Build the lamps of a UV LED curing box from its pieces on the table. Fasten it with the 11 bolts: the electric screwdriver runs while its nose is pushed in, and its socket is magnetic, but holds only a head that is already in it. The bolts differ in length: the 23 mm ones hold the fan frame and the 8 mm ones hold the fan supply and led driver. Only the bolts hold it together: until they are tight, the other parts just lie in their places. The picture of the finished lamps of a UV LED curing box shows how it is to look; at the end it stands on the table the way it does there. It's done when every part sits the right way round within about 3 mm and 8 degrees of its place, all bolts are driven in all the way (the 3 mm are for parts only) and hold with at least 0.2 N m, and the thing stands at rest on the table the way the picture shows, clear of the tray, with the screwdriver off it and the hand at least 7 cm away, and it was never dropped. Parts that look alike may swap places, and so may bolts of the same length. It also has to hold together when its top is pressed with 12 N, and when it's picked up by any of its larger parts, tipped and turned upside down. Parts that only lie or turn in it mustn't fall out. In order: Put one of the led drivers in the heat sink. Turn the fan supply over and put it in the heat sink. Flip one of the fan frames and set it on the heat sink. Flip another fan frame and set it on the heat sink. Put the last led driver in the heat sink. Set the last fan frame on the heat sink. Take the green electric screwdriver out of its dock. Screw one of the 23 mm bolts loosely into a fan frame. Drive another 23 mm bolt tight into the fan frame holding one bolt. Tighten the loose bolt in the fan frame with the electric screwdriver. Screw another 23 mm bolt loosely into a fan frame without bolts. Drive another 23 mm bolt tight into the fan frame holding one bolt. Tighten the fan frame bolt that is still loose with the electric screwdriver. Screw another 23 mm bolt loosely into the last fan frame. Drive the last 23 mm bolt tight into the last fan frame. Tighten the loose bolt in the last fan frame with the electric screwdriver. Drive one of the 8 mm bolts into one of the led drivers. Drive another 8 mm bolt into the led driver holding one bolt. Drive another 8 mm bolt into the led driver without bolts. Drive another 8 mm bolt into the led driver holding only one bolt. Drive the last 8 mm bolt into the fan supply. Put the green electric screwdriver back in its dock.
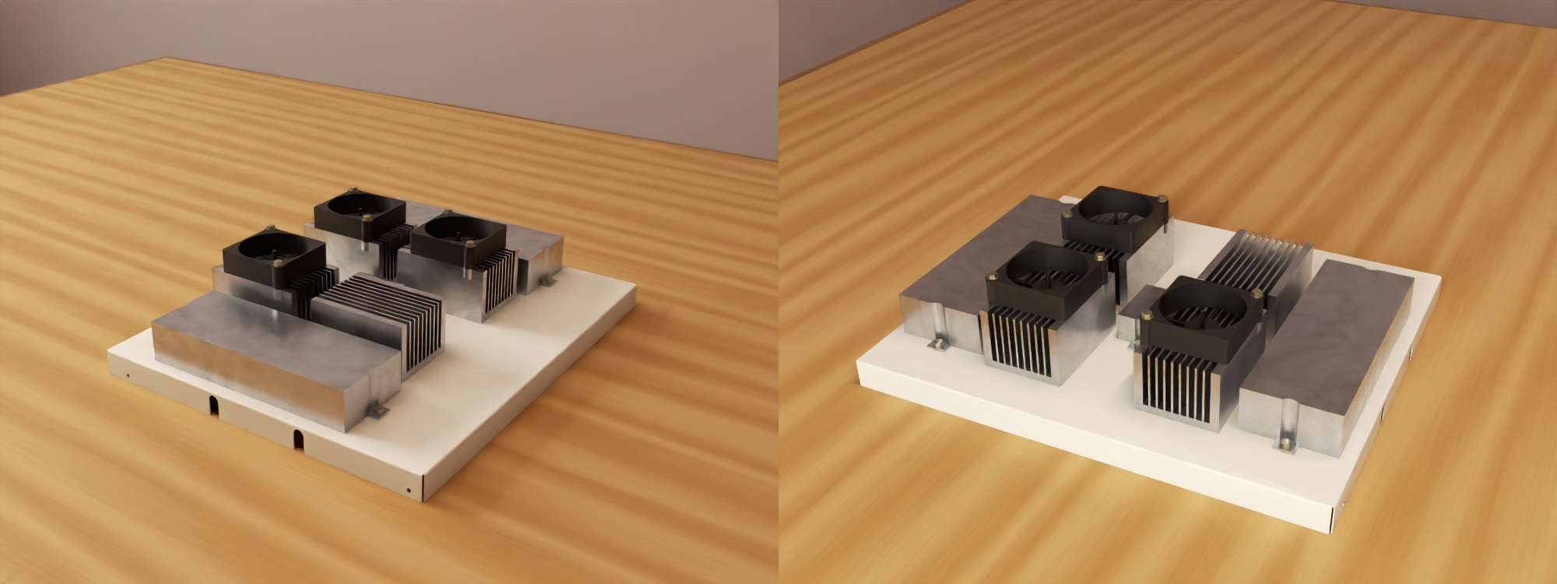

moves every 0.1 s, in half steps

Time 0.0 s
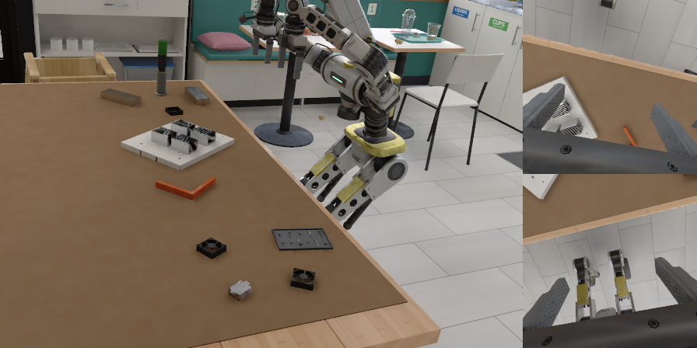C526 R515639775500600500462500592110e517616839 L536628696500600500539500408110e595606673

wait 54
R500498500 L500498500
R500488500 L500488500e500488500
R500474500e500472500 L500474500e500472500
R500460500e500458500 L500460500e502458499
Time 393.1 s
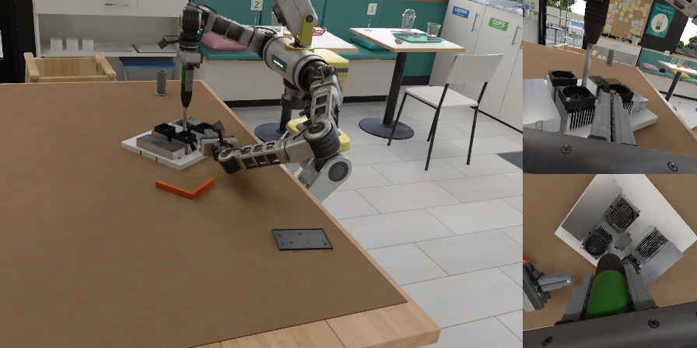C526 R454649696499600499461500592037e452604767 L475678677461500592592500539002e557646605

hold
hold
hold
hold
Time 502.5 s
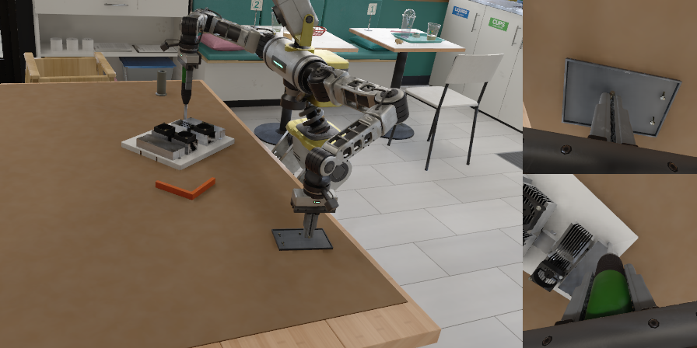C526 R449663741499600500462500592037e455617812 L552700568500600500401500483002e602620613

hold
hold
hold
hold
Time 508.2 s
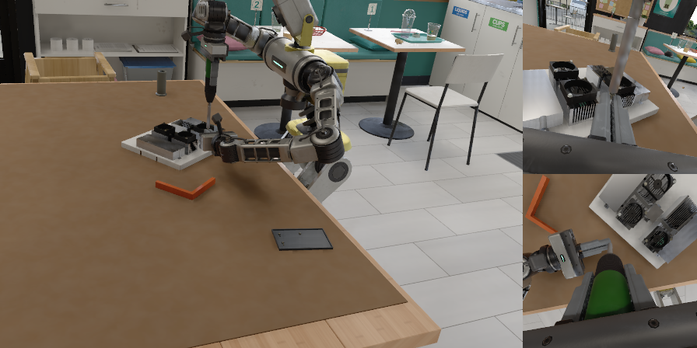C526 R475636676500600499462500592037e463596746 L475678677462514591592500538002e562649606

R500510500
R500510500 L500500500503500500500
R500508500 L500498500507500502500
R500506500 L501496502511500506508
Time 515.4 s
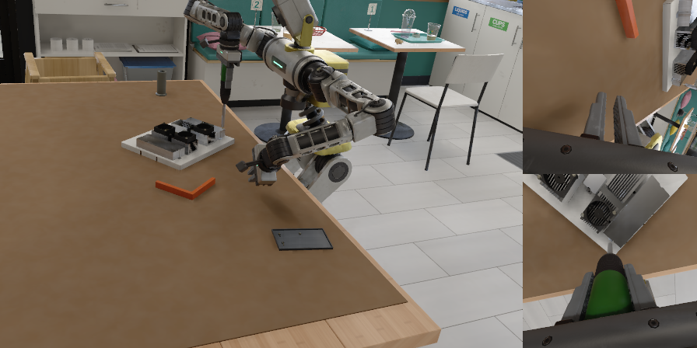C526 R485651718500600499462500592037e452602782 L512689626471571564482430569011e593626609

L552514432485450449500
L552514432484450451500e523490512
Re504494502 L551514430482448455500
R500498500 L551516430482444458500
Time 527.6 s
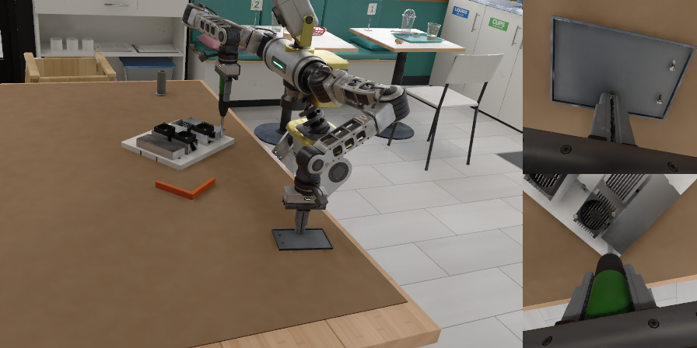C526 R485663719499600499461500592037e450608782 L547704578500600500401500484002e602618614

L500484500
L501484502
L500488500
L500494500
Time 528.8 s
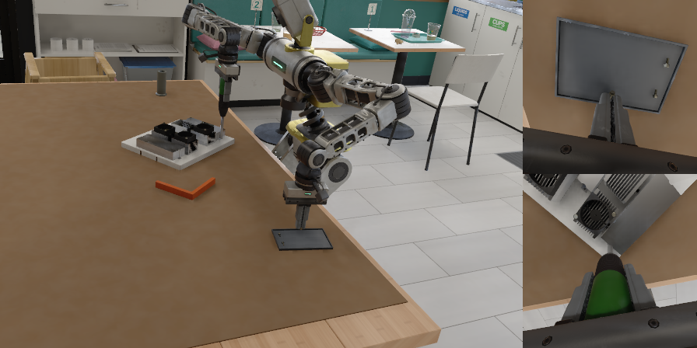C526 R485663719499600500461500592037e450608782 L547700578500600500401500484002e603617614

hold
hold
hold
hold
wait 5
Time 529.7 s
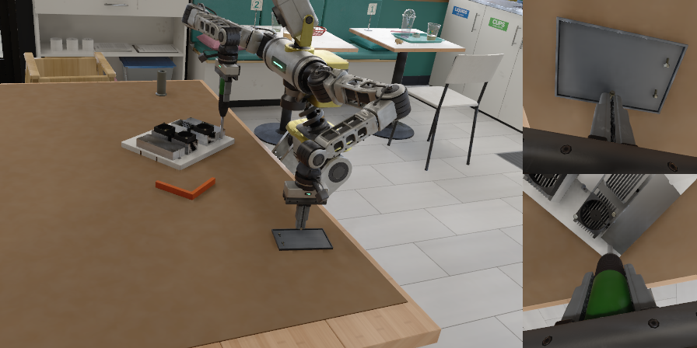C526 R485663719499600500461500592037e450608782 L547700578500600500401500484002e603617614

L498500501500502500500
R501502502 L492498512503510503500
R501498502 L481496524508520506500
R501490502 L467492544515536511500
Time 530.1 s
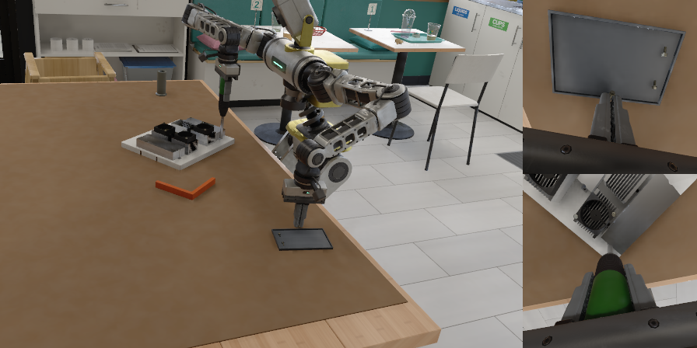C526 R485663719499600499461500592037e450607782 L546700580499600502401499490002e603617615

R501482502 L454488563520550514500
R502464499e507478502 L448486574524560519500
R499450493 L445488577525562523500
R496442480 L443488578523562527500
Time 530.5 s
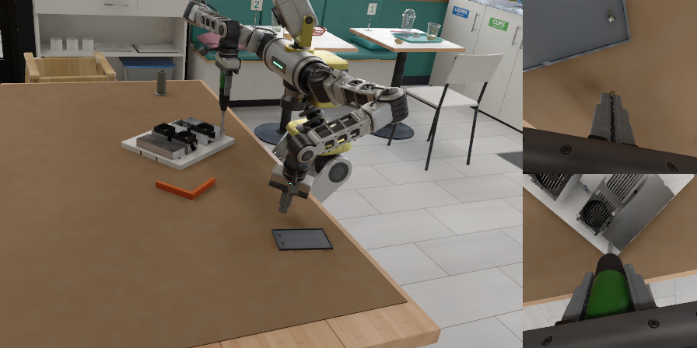C526 R485656718500600500461500592037e451604782 L534697596490597523407482533002e601620613

R491436462 L442484579522562531500
R484434442 L444484580520562536500
R481436426 L444486580518560540500
R479440415e522468431 L443486578518556542500
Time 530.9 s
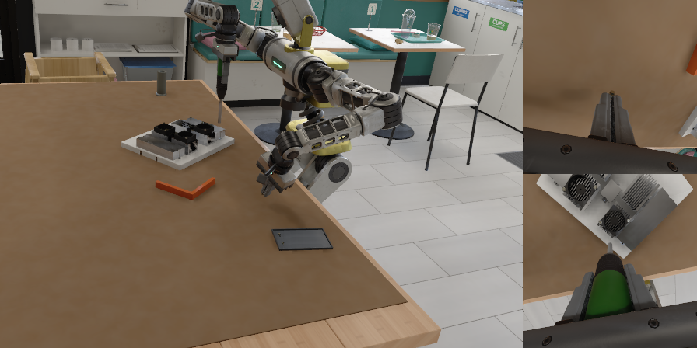C526 R482642706500600500461500592037e454598772 L522694614481588544440454565002e598623611

R476446410 L443484578515554545500
R474456406 L445482577515552548500
R474464406 L445480577513550552500
R476480417 L445480577513548555500
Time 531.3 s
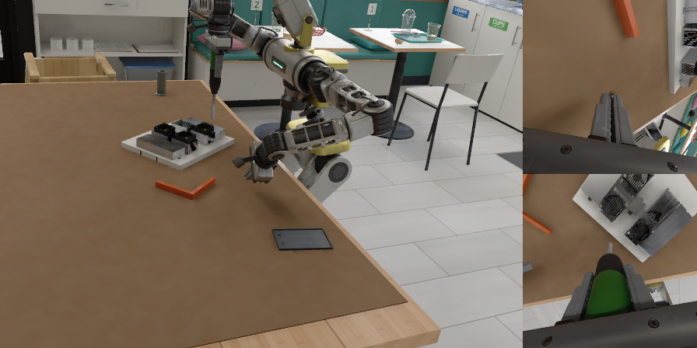C526 R477633689500600500461500592037e461594754 L511690629474575560483435574002e592627608

R479494433 L445480577511544556500
R486506456 L445480577508540559500
R493510480 L445480577508538562500
R496506493 L445480577508534564500
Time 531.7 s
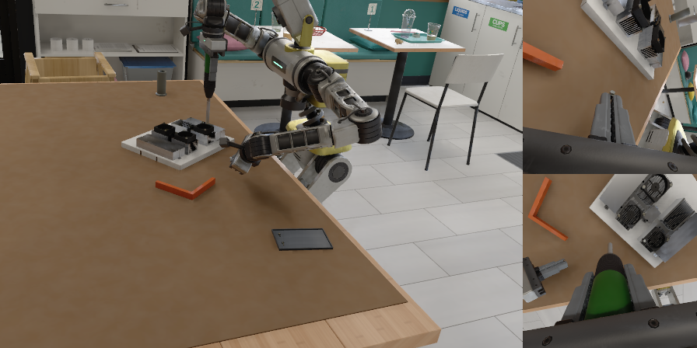C526 R474632676500600500461500592037e465595745 L497685648467554577543436564002e584633605

L443480575506532566500e451528492
L445480574506528569500
L446480573506524569500
L449482570505520567500
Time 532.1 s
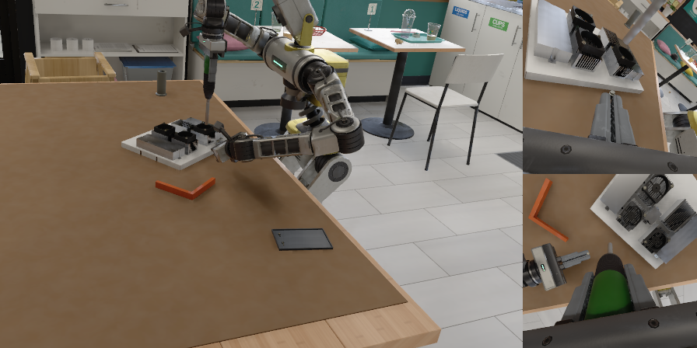C526 R473633675500600500461500592037e464594745 L485681665463532587581466547002e572641604

L451482563505514564500
L462486548503510550500
L476490534502506533500e471526506
L487494516502502517500
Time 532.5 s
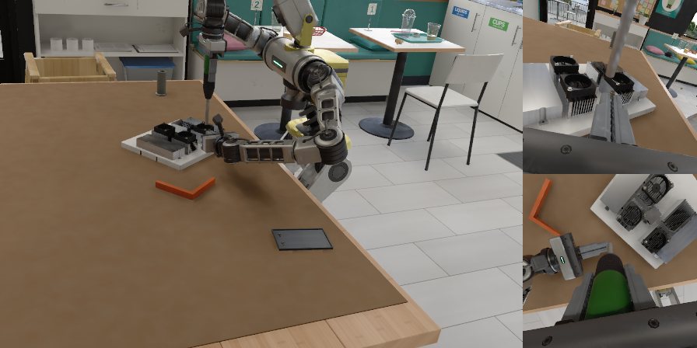C526 R473633675500600500461500592037e464595745 L476678676462515591592498539002e564651606

L497498505
hold
hold
L500500500
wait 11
R501498502
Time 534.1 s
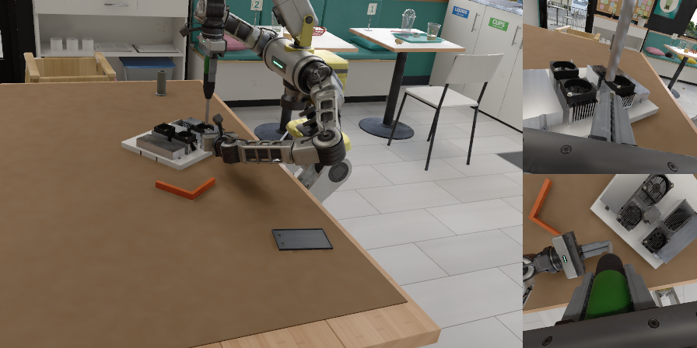C526 R473633675500600500461500592037e464595745 L476678676461514591592500539002e563651606

R504502502
R507506502
R508510501
R508512501
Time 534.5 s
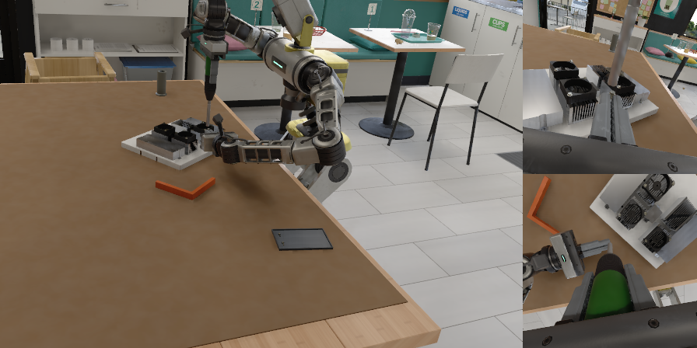C526 R475634676500600500461500592037e464595745 L476678676461514591592500539002e563651606

R506512500
R503512500
R500510500
R500510500 L498496501504500502500
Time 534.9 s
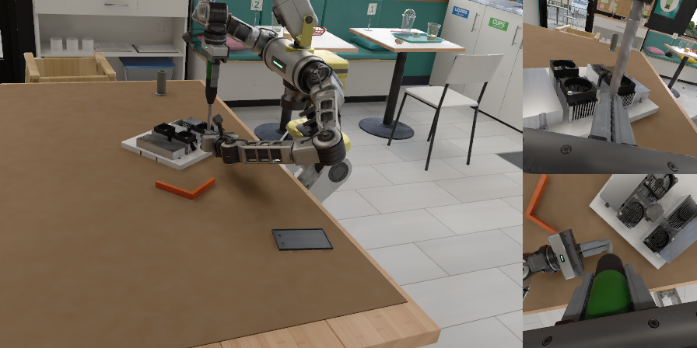C526 R475637676500600500461500592037e463596746 L476678676461514591592500539002e563651606

R500510500 L498494501508500503500
R500508500 L498494501511502506500
L500494503514502507500
L500496503515500505500
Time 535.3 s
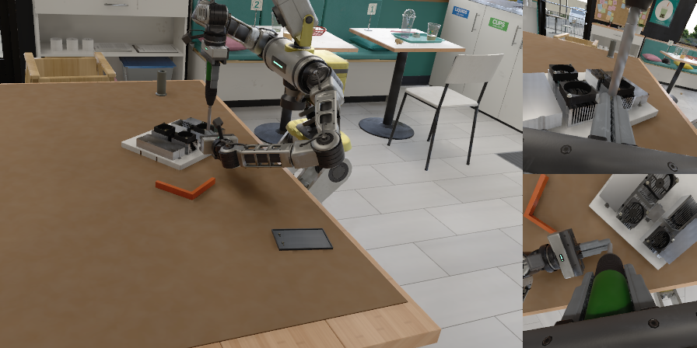C526 R475638676499600500461500592037e463597746 L475678677462506592592500538002e563654607

L500496503512500505500
hold
L498496501504500502500
hold
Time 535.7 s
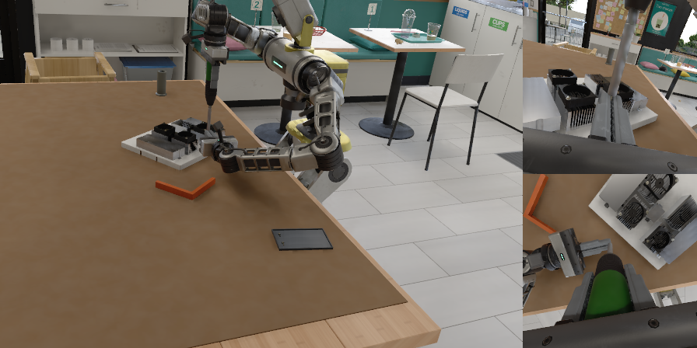C526 R475638676499600500461500592037e463597746 L475678677462501592592500538002e563656608

L500496500
R502502499
R502500499
R502498499
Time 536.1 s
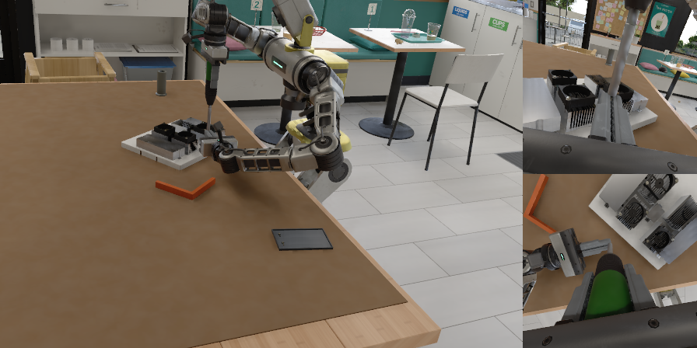C526 R475638676499600500461500592037e463597745 L475678677462500592592500538002e563656608

R502498499
R503498500
hold
hold
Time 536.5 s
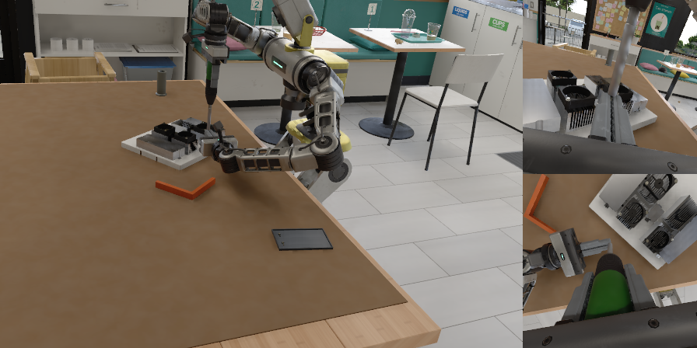C526 R475637676499600500461500592037e463596745 L475678677462500592592500538002e563656608

hold
hold
hold
hold
hold
hold
hold
hold
R500498500
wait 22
L500500500500500500511
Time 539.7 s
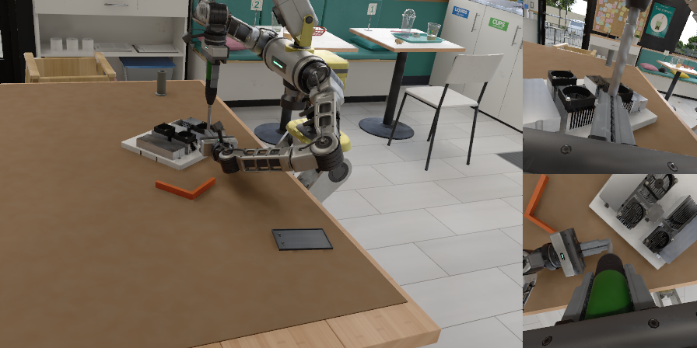C526 R475637676499600500461500592037e463597745 L475678677462500592592500538002e563656608

hold
hold
hold
hold
R500496500 L503500497
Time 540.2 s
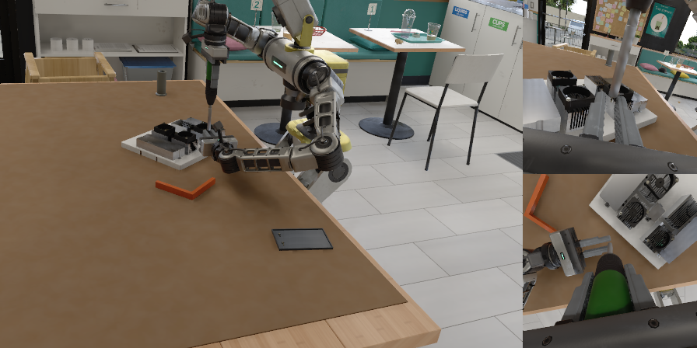C526 R475638676500600500461500592037e463597745 L475678677462500592592500538013e563656608

R496492501 L505500488
R485490505 L510500475
R467492510 L519502460493500498500
R441498517 L525506444486500496500
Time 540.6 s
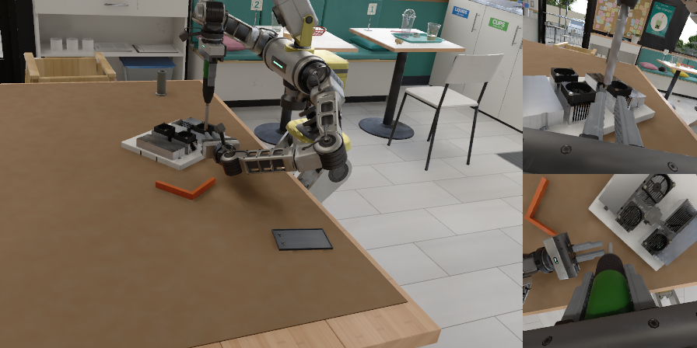C526 R472636677500600500461500592037e462597747 L478678671462502592592500538013e566654607

R419504522 L535512430479500494500
R407508527 L541516419472500489500
R403510531 L546518413467500489500
R403510531 L548520411464502489500
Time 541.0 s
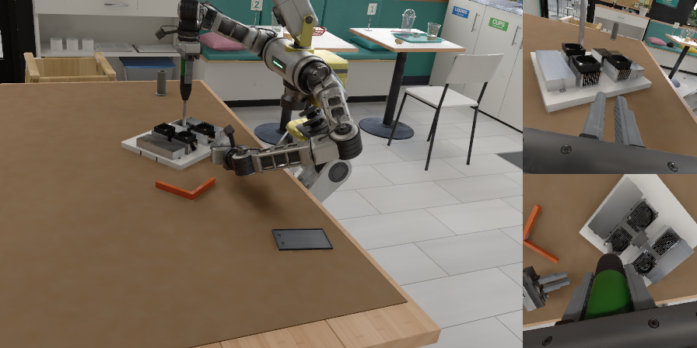C526 R452638682500600500461500592037e458600752 L487681654462523590592502538013e575644605

R401512530 L549520410464502489503
R403512528 L551520409465502487500
R406512528 L551520409465502487500
R412514526 L548518409464502489497
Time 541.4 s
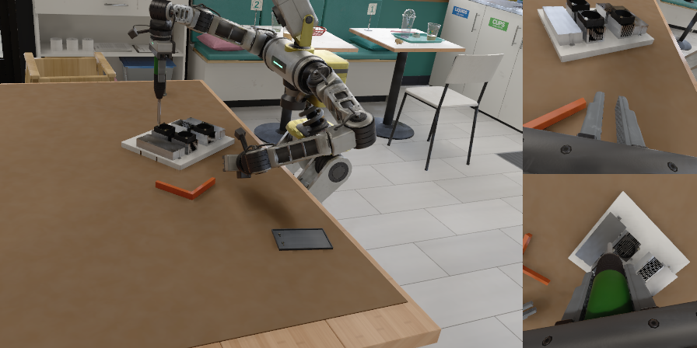C526 R430642689500600500461500592037e456604754 L498686634467550580593503537016e582635605

R428522520 L548518409463502487500
R452532512 L549518407464502486500
R474534507 L550516404465502487497
R489526502 L551516406464502489500
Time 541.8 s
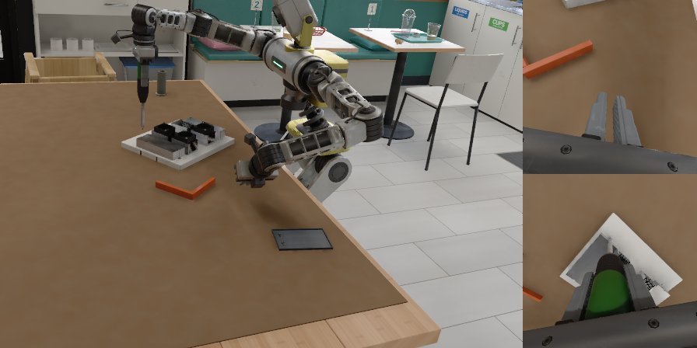C526 R418649692500600500461500592037e455608753 L509689613474572564594504534010e587631606

R497514500 L551516406463502487500
R503504500 L550516404464502486500
L550518404464504486500
L548516406464504486500
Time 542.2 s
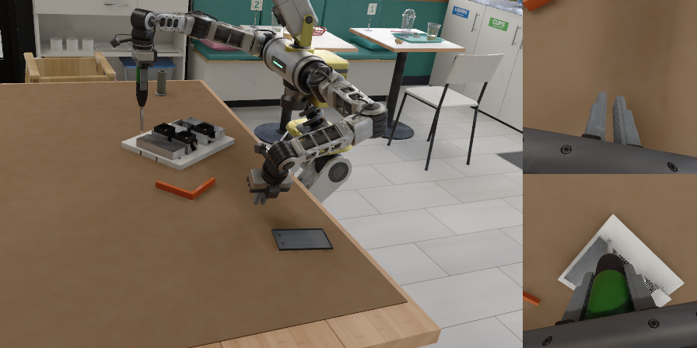C526 R418651692499600500461500592037e454609754 L519693594481588545595504532010e589629607

L548514406464502486500
L548514406464502486500
L549514407465504487500
R500498500 L546512410468504488500
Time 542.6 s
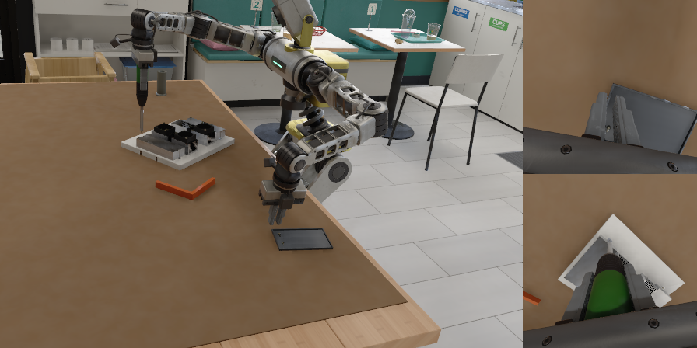C526 R418651692500600500461500592037e454609754 L531696571493598517596502529010e589628607

L540510424471502488500
L528508447478502493500
L517504467486502496500
hold
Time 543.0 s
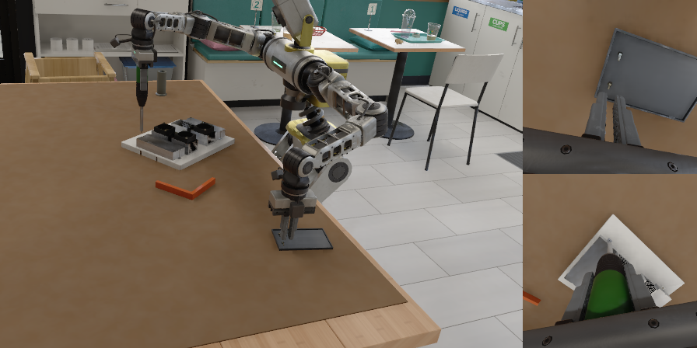C526 R418651692500600500461500592037e454609753 L538698558500600501596500527010e589629607

hold
hold
L500500500
hold
hold
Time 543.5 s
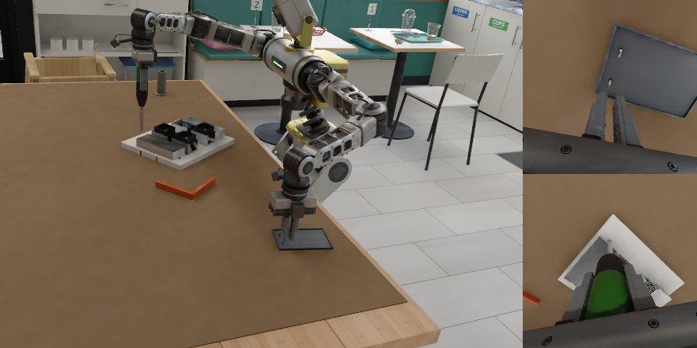C526 R418651692500600500461500592037e454609753 L538698558500600500596500527010e589629607

hold
hold
hold
hold
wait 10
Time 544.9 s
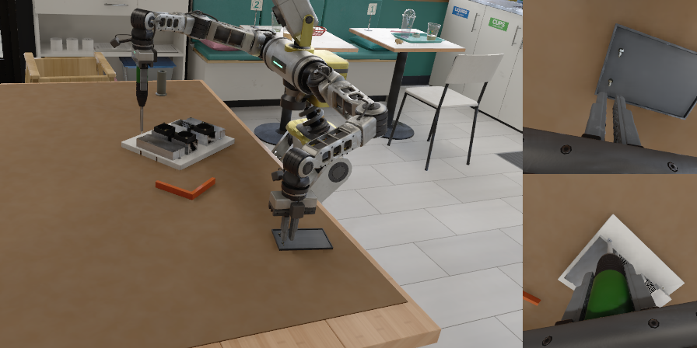C526 R418651692500600500461500592037e454609753 L538698558500600500596500527010e588629607

hold
hold
hold
hold
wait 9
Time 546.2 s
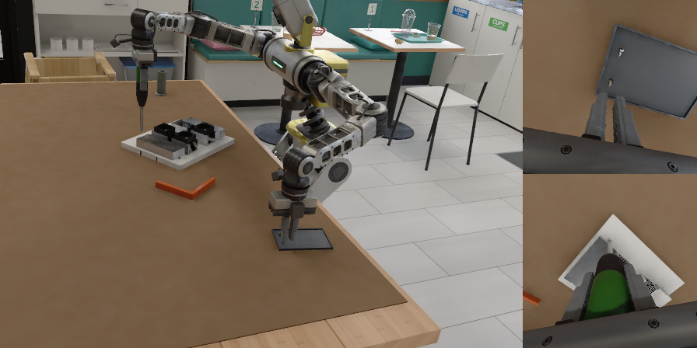C526 R418651692500600500461500592037e454609753 L538698558500600500596500527010e588629607

hold
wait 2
R500498500 L500502500
R500502500 L500506503
R500510500 L498510504
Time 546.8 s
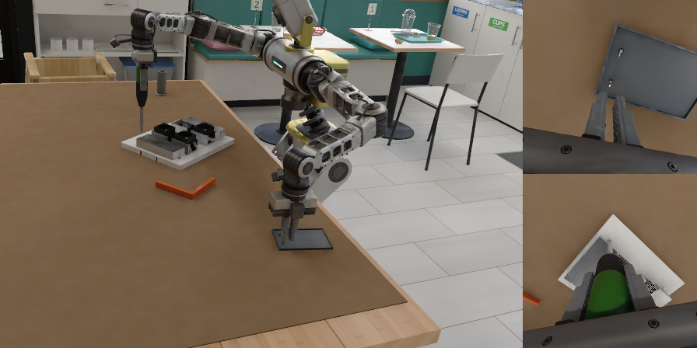C526 R418651692500600500461500592037e454610753 L538698558500600500596500527010e588629607

R499518498 L500514506500498500500
R500522497 L500518506
R502524499 L500518506
R500524500 L498516504
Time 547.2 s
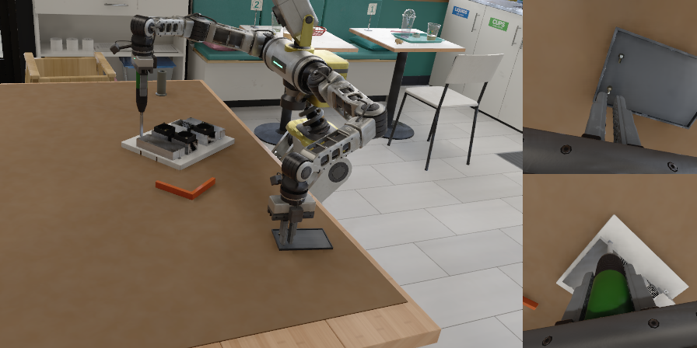C526 R418657692499600500461500592037e453612754 L538702559500600500596500528010e588629607

R500520500 L500514500
R500514500 L502512499
R501510502
R501508502500502500500 L500502500
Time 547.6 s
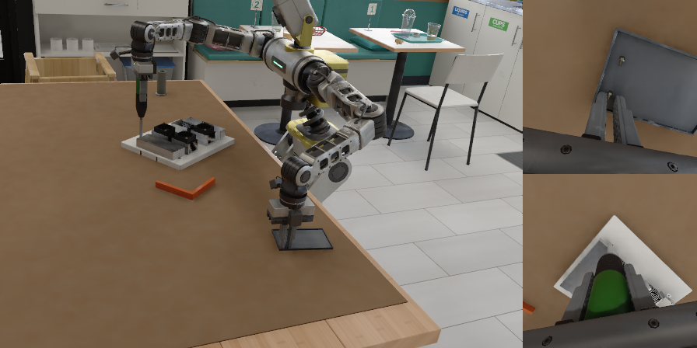C526 R418660692499600500461500592037e453614755 L538704559500600500596500528010e588630607

R500510500 L500502500
R497510500
hold
R499508498
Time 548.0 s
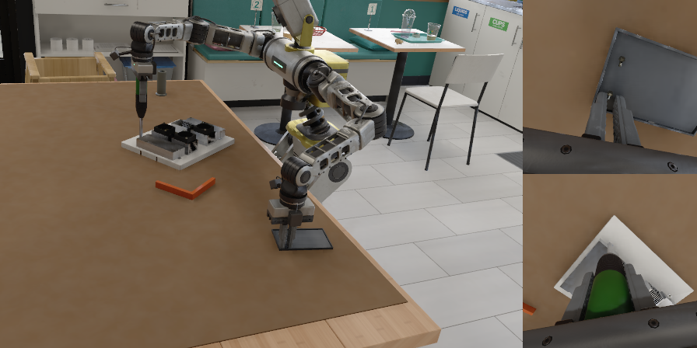C526 R418661692499600499462500592037e453614755 L538704559500600500596500528010e588630607

hold
R502508499
R502508499
hold
